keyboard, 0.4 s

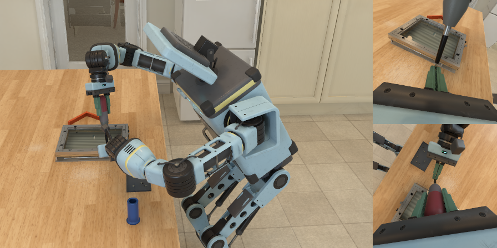R -302 798 1536, 13 94 -32, -62 -17 -76, 35. L -278 946 1478, -30 58 76, 93 -1 37, 2. Base. Camera 1043, 2 48 88, 100 -4 0

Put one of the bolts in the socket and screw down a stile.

R> d1 f7 s2 x10
